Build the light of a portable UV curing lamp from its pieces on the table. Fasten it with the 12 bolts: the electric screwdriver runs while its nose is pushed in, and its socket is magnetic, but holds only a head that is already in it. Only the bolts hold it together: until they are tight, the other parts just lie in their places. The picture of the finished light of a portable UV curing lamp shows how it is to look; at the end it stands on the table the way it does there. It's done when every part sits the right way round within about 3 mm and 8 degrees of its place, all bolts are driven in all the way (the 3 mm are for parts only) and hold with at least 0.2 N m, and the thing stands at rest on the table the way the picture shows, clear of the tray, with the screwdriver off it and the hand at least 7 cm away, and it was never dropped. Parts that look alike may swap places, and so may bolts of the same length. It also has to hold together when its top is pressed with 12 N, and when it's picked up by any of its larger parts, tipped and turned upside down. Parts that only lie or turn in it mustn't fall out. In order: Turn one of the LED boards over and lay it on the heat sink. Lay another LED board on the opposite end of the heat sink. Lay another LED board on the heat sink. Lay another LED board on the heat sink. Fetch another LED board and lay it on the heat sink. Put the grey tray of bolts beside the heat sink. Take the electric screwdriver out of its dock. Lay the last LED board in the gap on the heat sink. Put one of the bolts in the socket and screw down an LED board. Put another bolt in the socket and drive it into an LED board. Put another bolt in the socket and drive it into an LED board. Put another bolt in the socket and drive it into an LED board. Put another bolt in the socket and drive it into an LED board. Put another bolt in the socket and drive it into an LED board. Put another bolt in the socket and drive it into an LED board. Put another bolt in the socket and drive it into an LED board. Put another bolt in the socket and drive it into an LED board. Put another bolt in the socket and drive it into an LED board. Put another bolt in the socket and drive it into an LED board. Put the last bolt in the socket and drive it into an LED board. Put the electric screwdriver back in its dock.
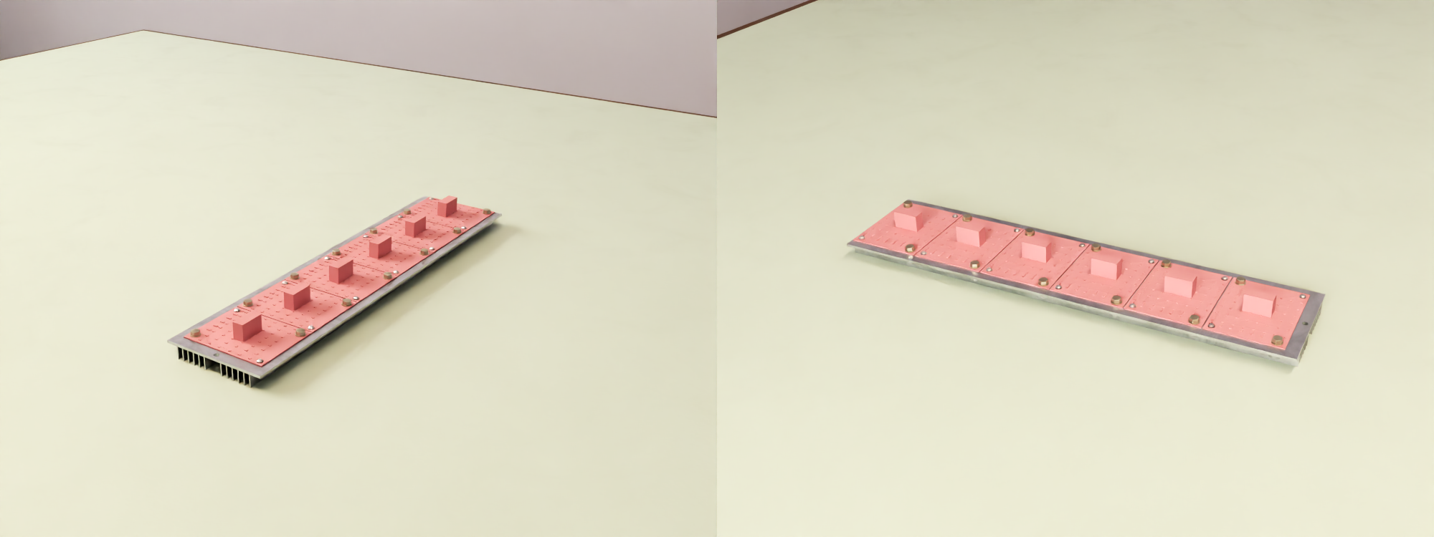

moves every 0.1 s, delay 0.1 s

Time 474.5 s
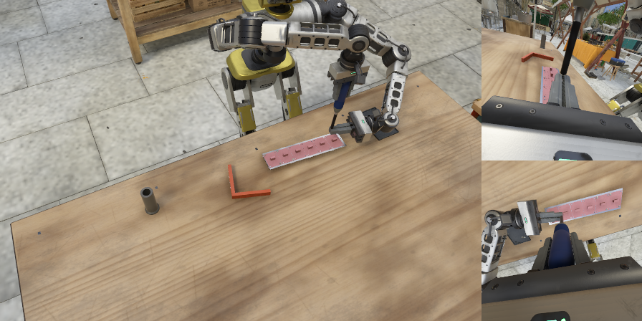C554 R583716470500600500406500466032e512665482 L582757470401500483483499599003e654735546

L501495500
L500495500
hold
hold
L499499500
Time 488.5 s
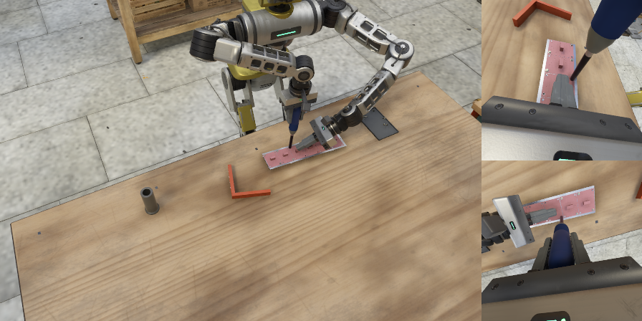C554 R549740467500600500406500466032e479669474 L554772462419554478474500597000e645716523

hold
hold
hold
R500504500
hold
hold
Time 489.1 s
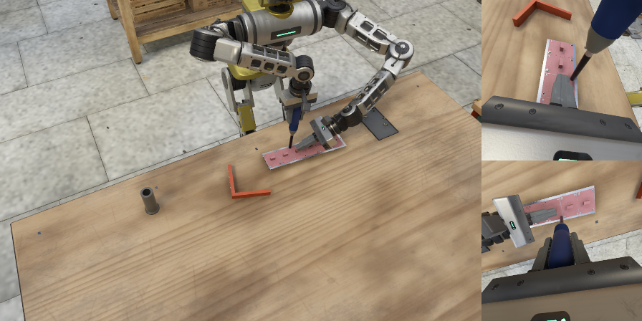C554 R549740467500600500406500466032e479669474 L554772462419554478474500597000e645716523

hold
hold
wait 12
R500502500
R500500500
R500496500
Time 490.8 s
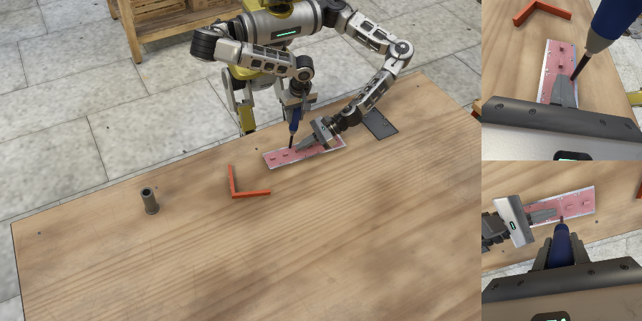C554 R549740467500600500406500466032e479669474 L554772462419554478474500597000e645716523

R500492500
R500486500
R500482501 L501502501
R501484500 L501499501
R500485500 L501495500
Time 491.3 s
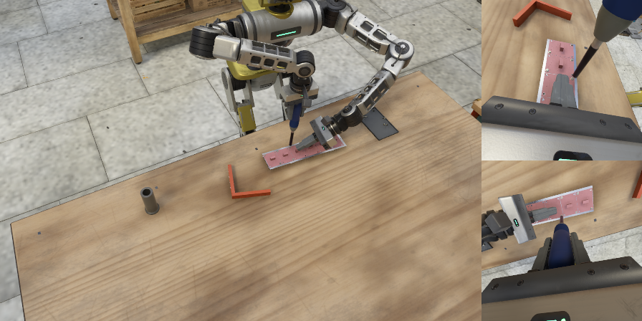C554 R549735467500600500406500466032e478667475 L554772462419554478474500597000e645716523

R500488500 L500490500
R500491500 L500488500
R500495500 L500490500
L500493500
L500496500
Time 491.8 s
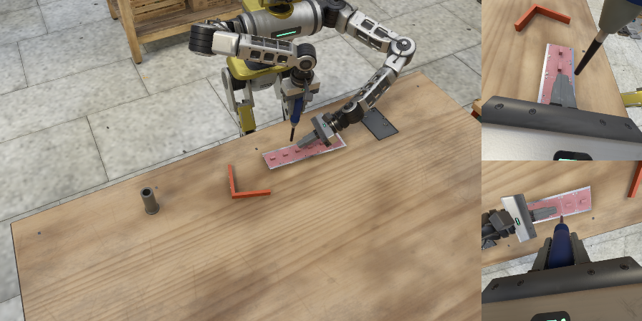C554 R549730467500600500406500466032e478666476 L555768462419555479474500597000e645713523

hold
hold
hold
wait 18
L503499503500499498500
L508499506501498496514
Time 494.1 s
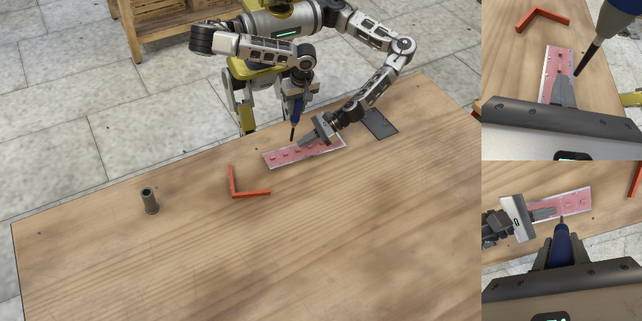C554 R549730467500600500406500466032e478666476 L555767462419555479474500597000e645712523

L516498511502495492506
L524497517504493488500e504451508
R503498501 L531495522506490484505
R508495501 L536495526508488482507
R516493502 L540495527509488481500
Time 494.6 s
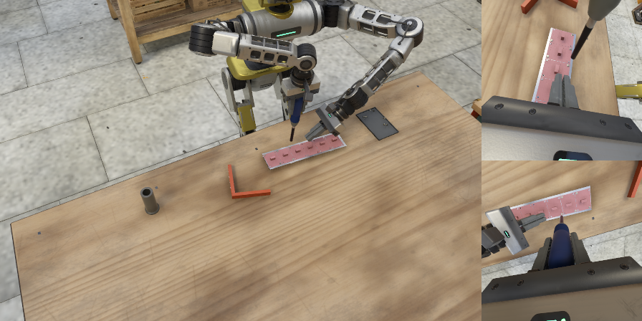C554 R549730467500600500406500466032e478666476 L565765469433569474464500593004e647692527

R523491502 L543495527511487481500
R531488503 L542495528512487481500e483454518
R537484504 L540496528512487482503e495474520
R541484505 L541499527512483484500e507490521
R541484505 L542501527512479486500e515500522
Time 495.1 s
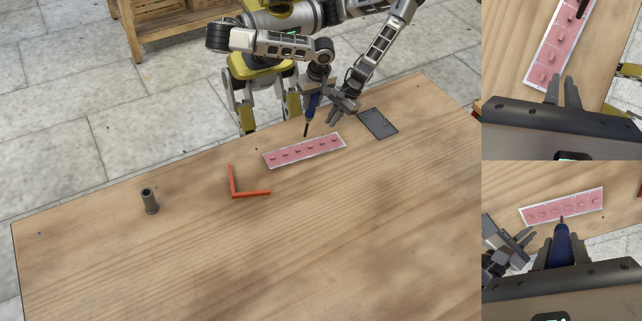C554 R563724468500600500406500466032e492664477 L587763484466591477442499582011e640664537

R537485505 L542504527511474490500e522510525
R532487504 L541507527509469493500e526518527
R524491503 L541509527508465495500e528524530
R516494501 L542509526508463496500e527527531
R508497501 L542509526508462497500e525531535
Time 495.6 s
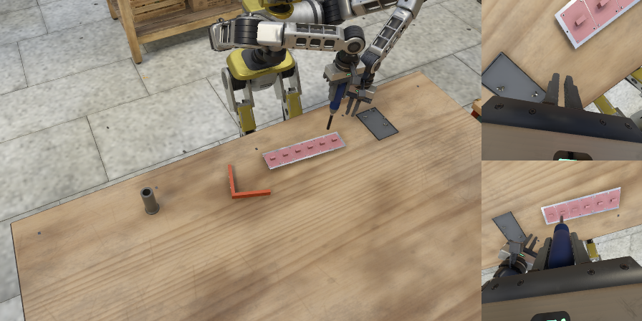C554 R581717471500600500406500466032e510664481 L609765498492598485410499543011e653670552

R503498500 L541508528508462498500e524537540
L539510528507464499500e521543541
L537512526507466500500e515542539
L531513521506472501500e508535531
L523512516504479501500
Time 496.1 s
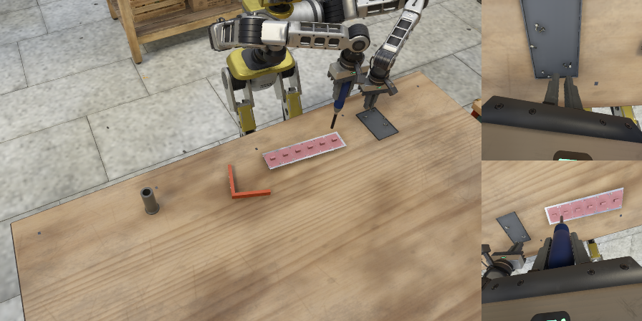C554 R584717471500600500406500466032e512664482 L630770512500600496403499476011e664690573

L514509510503488500500e502515512
L506507505502494500500
L502505502
hold
hold
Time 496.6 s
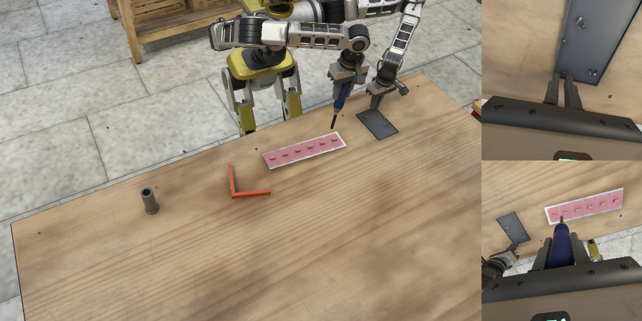C554 R584717471500600500406500466032e512664482 L637775517499600500410500456011e666698579

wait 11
L500500499
L501501495e500502496
Re500499502 L503501491500499500500
L503503491e501503492
L501505494500499500500
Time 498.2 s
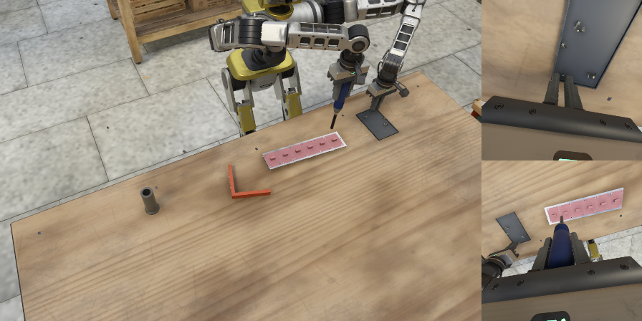C554 R584717471500600500406500466032e512664482 L638775515499600500410500456011e666698577

L501507498
L501506498e500506499
L500506500
L500504501
L500502501
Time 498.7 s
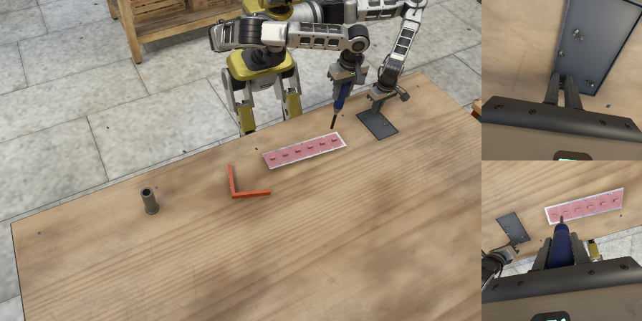C554 R584717471500600500406500466032e512665482 L638778513499600501411500455011e666701575

hold
hold
L500500500500500500489
hold
hold
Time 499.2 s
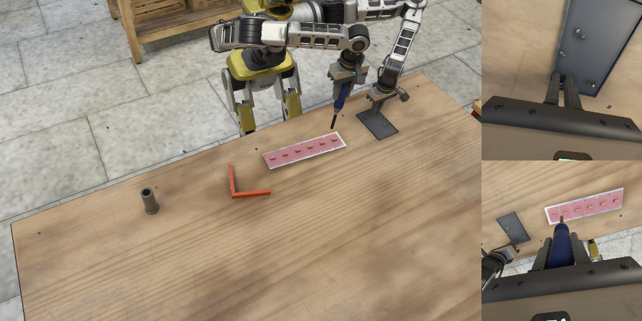C554 R584717471500600500406500466032e512665482 L638779513499600500411500455006e666701575

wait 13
L501499498
L502498496
L503498493e500502495
L505499490
L504500491
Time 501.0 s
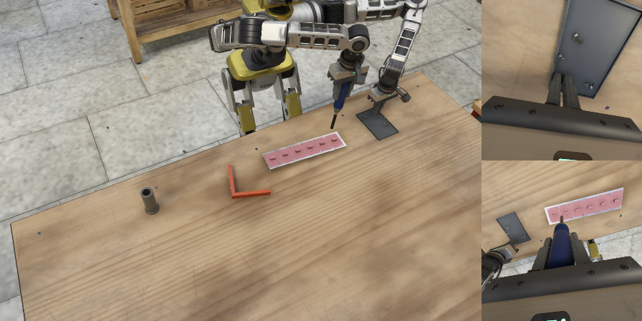C554 R583717471500600500406500466032e512665482 L639778511499600501411500455006e666701574

L503501494500500500514e500504496
Re500499500 L501502498500500500505
Le501502500
hold
L500501501
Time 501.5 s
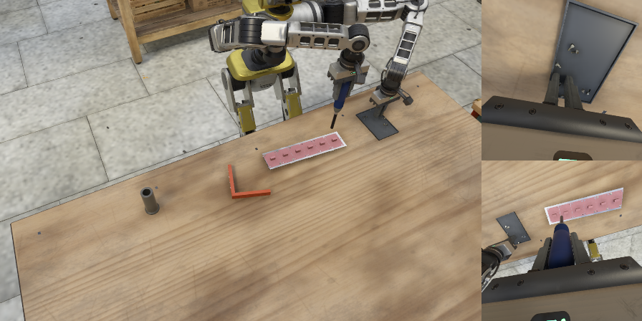C554 R584716471500600500406500466032e512664482 L640778508499600501411500455011e666702572

L497499505
L495499510
L494500511
L495500510
L497500506
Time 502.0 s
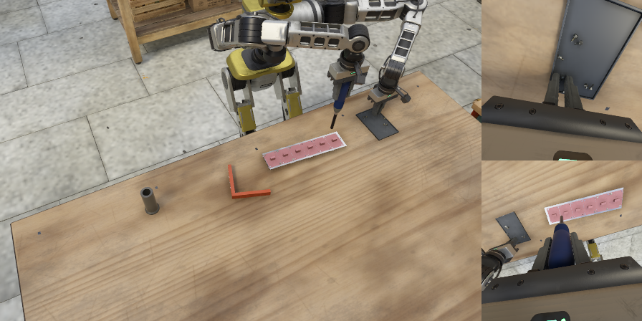C554 R584717471500600500406500466032e512664482 L639779512499600501411500455011e666703575

hold
hold
hold
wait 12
L500501500500496500500
L499502499500493500489
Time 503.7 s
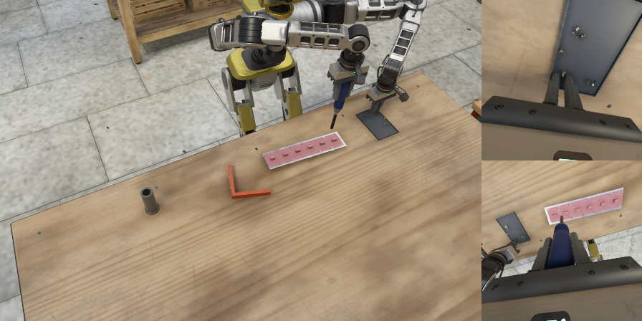C554 R584717471500600500406500466032e512664482 L638779513499600501411500454011e666703576

L499502499500495500500
hold
hold
hold
hold
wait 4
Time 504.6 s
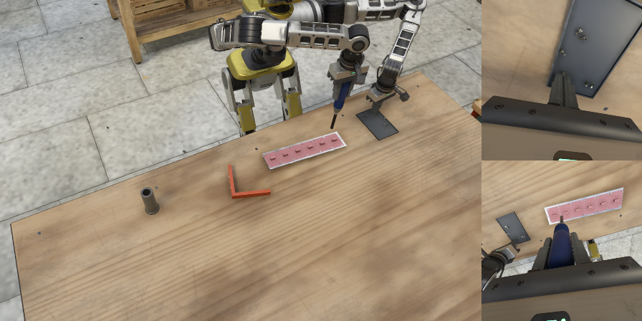C554 R584717471500600500406500466032e512664482 L638779513500600501414500449001e666703576

hold
L500499501
L500495501
L499490499500502500500
L497486497499505499500
L493484493497512498500
